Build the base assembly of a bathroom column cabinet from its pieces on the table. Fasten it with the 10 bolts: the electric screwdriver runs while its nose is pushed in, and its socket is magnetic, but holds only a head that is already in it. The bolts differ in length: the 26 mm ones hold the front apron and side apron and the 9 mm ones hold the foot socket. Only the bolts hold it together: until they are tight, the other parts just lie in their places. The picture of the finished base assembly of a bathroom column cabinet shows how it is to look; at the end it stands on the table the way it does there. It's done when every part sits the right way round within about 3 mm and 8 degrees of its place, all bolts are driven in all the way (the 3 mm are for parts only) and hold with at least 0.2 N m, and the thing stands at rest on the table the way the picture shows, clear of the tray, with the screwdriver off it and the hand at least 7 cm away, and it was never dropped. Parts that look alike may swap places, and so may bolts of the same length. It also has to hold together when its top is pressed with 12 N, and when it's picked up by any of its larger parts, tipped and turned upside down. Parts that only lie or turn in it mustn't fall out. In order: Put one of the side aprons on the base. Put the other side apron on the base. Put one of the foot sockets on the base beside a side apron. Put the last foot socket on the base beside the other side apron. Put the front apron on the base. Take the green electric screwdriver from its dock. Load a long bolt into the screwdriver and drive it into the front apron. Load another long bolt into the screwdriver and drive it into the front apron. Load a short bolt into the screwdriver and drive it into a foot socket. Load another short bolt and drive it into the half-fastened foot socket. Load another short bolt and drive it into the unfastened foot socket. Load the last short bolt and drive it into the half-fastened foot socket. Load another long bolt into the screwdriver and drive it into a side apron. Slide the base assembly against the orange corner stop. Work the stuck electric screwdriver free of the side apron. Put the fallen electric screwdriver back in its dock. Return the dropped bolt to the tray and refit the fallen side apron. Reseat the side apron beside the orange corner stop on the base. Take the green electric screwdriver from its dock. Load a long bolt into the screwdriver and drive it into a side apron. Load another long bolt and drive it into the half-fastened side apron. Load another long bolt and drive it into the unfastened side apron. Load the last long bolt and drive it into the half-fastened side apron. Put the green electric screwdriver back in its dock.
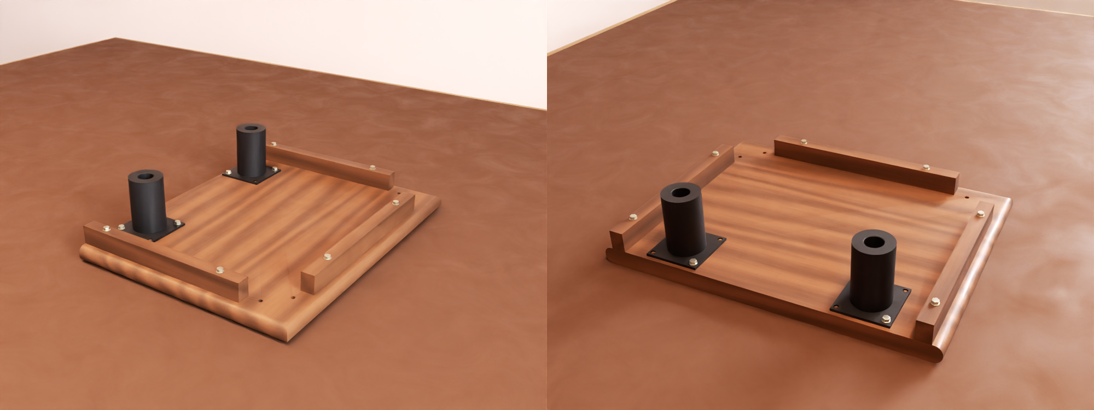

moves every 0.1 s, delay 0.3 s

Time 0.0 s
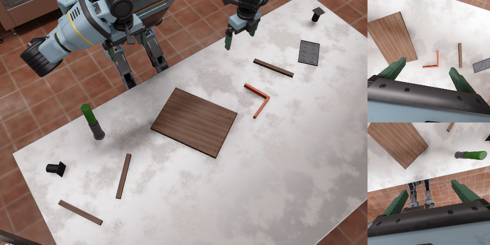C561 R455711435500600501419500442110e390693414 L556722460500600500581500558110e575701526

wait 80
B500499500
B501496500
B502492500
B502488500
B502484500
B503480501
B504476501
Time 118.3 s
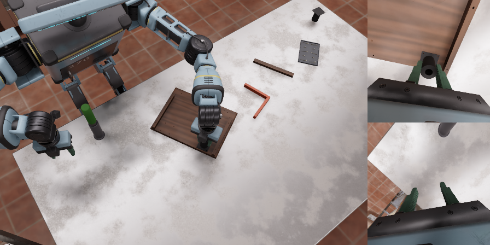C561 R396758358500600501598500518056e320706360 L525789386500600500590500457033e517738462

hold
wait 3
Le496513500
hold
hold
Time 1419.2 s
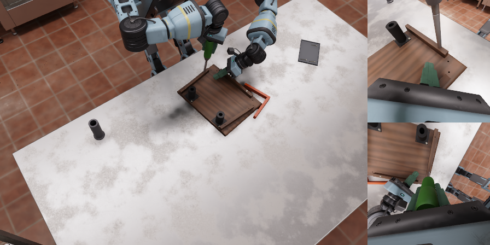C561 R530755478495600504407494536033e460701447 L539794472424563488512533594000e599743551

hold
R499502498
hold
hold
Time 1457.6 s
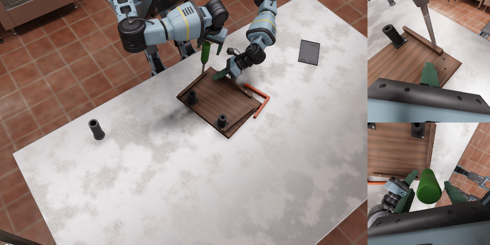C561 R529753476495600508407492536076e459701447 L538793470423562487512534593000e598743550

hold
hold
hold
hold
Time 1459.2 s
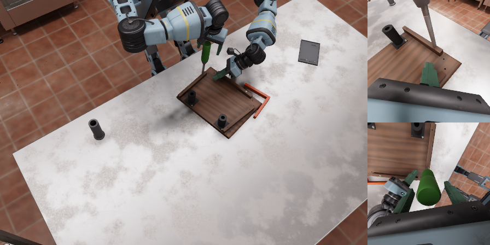C561 R529753476495600508407492536076e459701447 L538793470423562487512534593000e598743550

hold
hold
hold
hold
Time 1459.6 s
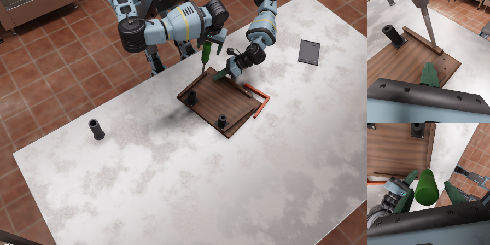C561 R529753476495600508407492536076e459701447 L538793470423562487512534593000e598743550

hold
hold
hold
hold
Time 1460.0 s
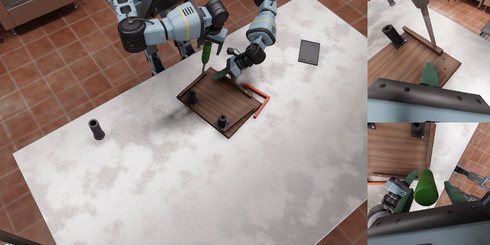C561 R529753476495600508407492536076e459701447 L538793470423562487512534593000e598743550

hold
hold
hold
hold
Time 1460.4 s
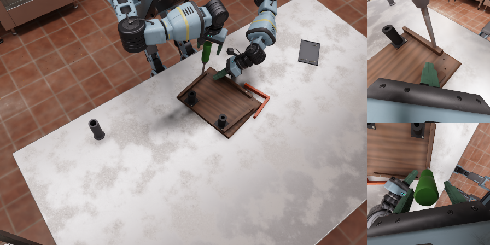C561 R529753476495600508407492536076e459701447 L538793470423562487512534593000e598743550

hold
hold
hold
hold
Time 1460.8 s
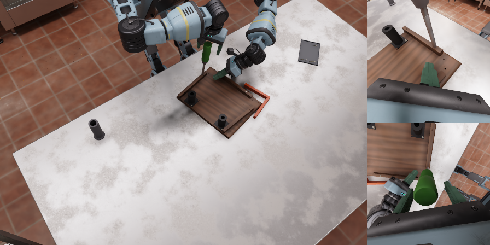C561 R529753476495600508407492536076e459701447 L538793470423562487512534593000e598743550

hold
hold
hold
hold
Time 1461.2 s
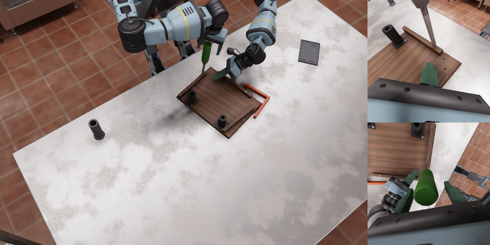C561 R529753476495600508407492536076e459701447 L538793470423562487512534593000e598743550

hold
hold
hold
hold
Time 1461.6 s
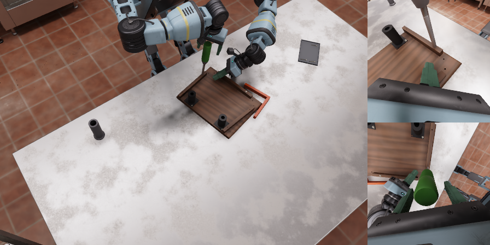C561 R529753476495600508407492536076e459701447 L538793470423562487512534593000e598743550

hold
L502506501
L502508501
L502509501
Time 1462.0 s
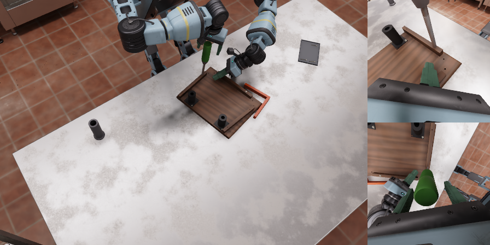C561 R529753476495600508407492536076e459701447 L538793470423562487512534593000e598743550

R500501499 L502510502
hold
hold
hold
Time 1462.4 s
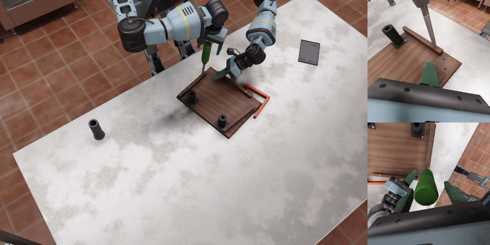C561 R529753476495600508407492536076e459701447 L538793470423562486512535593000e598743550

hold
hold
hold
hold
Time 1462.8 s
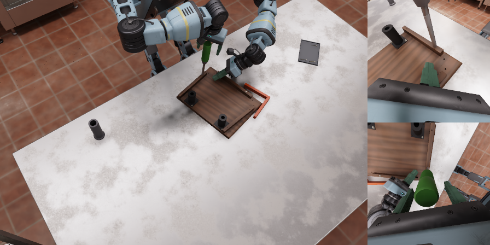C561 R529753476495600508407492536076e459701447 L538794470423562487512534593000e598743550

hold
hold
hold
hold
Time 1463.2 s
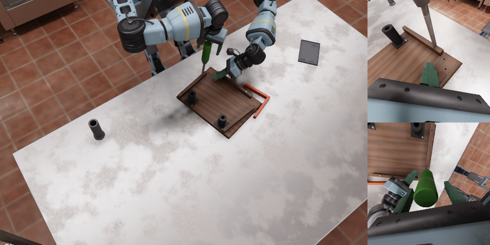C561 R529753476495600508407492536076e459701447 L538794470423562487512534593000e598743550

hold
hold
hold
hold
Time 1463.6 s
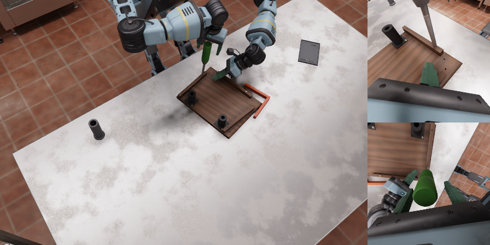C561 R529753476495600508407492536076e459701447 L538794470423562487512535593000e598743550

hold
hold
hold
hold
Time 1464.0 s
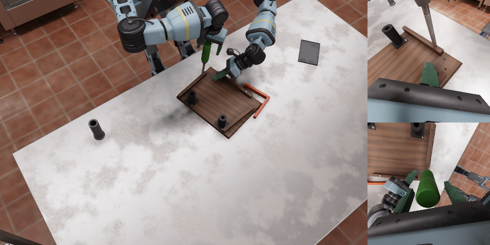C561 R529753476495600508407492536076e459701447 L538794470423562487512535593000e598743550

L503510503
hold
L503511502
hold
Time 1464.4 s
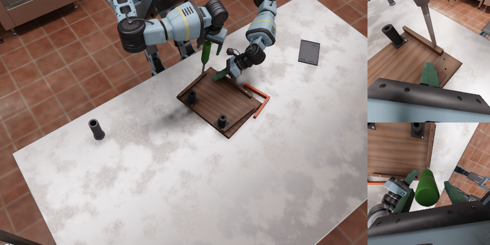C561 R529753476495600508407492536076e459701447 L538794470423562486512535593000e598743550

hold
hold
hold
hold
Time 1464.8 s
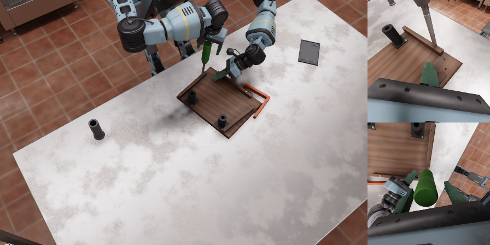C561 R529753476495600508407492536076e459701447 L538794470423562487512535593000e598743550

hold
hold
hold
hold
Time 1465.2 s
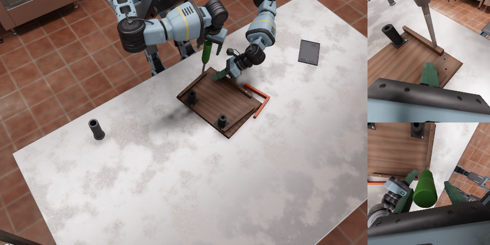C561 R529753476495600508407492536076e459701447 L538794470423562486512535593000e598743550

hold
hold
hold
hold
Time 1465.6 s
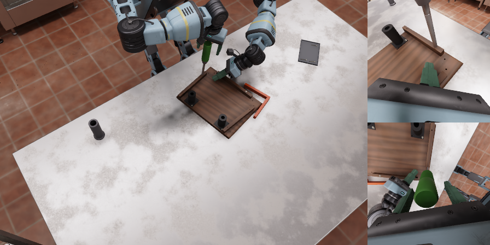C561 R529753476495600508407492536076e459701447 L538794469423562486511535593000e598743550

hold
hold
hold
hold
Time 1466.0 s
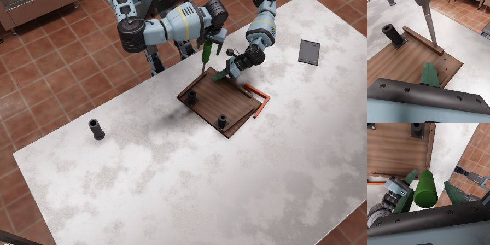C561 R529753476495600508407492536076e459701447 L538794469423562486511535593000e598743550

L504510504
hold
L504511504
hold
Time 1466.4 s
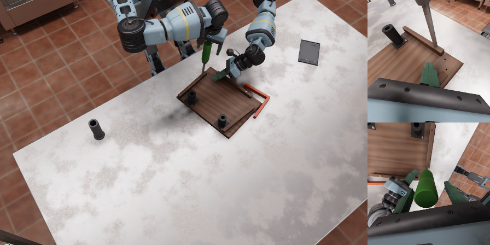C561 R529753476495600508407492536076e459701447 L538794469423562486511535593000e598744550

hold
hold
hold
hold
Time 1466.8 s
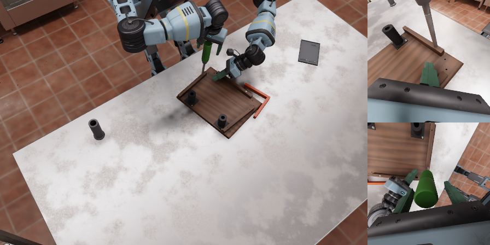C561 R529753476495600508407492536076e459701447 L538794469422562486511535593000e598744550

hold
hold
hold
hold
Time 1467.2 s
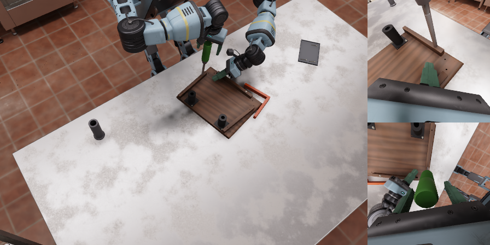C561 R529753476495600508407492536076e459701447 L538794469422561486511535593000e598744550

hold
hold
hold
hold
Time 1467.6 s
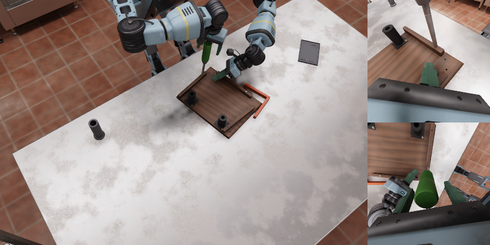C561 R529753476495600508407492536076e459701447 L538794469422561486511535593000e598744550

hold
hold
hold
hold
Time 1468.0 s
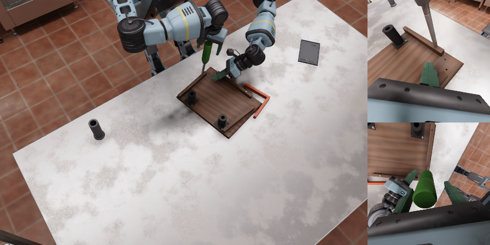C561 R529753476495600508407492536076e459701447 L538794469422561486511535593000e598744550

hold
hold
L504512504
L504513504
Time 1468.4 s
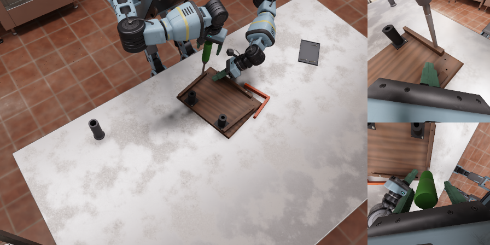C561 R529753476495600508407492536076e459701447 L537794469422561486511535593000e598744550

hold
hold
hold
hold
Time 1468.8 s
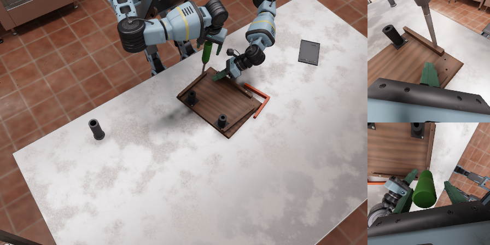C561 R529753476495600508407492536076e459701447 L537794469422561486511535593000e598744550

hold
hold
hold
hold
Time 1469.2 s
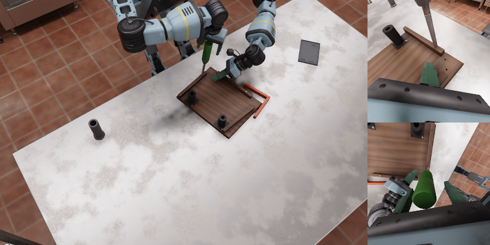C561 R529753476495600508407492536076e459701447 L537794469422561486511536593000e598744550

hold
hold
hold
hold
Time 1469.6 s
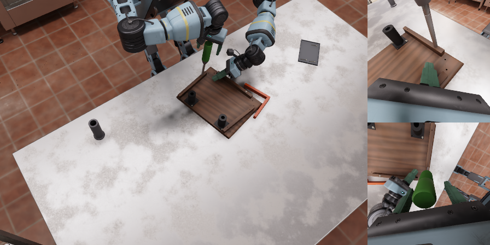C561 R529753476495600508407492536076e459701447 L537794469422561486511536593000e598744550

hold
hold
hold
hold
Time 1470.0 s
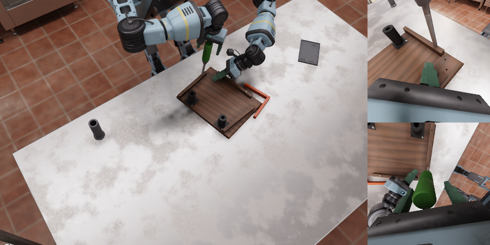C561 R529753476495600508407492536076e459701447 L537794469422561486511536593000e598744550

hold
hold
hold
hold
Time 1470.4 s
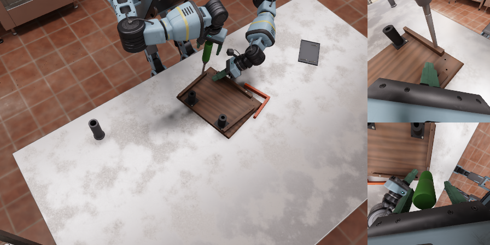C561 R529753476495600508407492536076e459701447 L537794469422561486511536593000e598744550

hold
hold
hold
hold
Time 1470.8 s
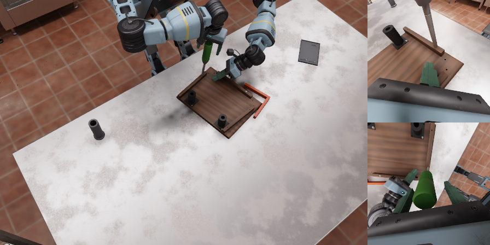C561 R529753476495600508407492536076e459701447 L537794469422561486511536593000e598744550

hold
hold
hold
hold
